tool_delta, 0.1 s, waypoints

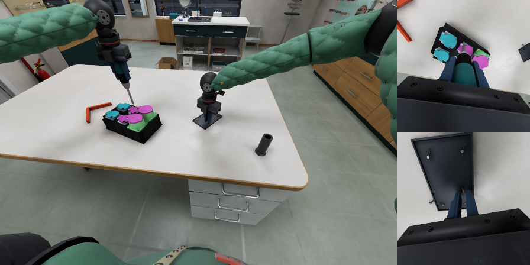R 50 509 584, 0 100 0, 81 0 -59, 11. L -330 288 618, 0 100 0, 99 0 -12, 36. Base. Camera 533, 0 72 70, 100 0 0

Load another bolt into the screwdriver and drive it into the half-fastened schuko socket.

R500500508500500500500 L500500515500500500495 B500499500
